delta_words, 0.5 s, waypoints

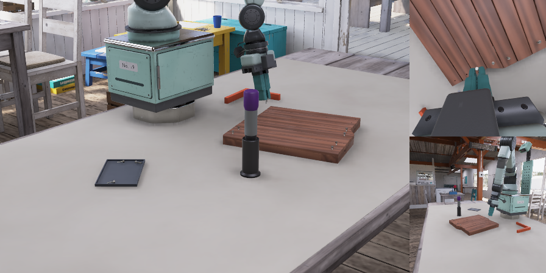R 161 500 1694, 16 97 -18, -72 -1 -70, 6. Camera 583, -1 34 94, 100 1 0

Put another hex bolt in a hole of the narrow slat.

R right 15 down 22 away 30 tipnear 4 cw 3 tipright 4 close 6
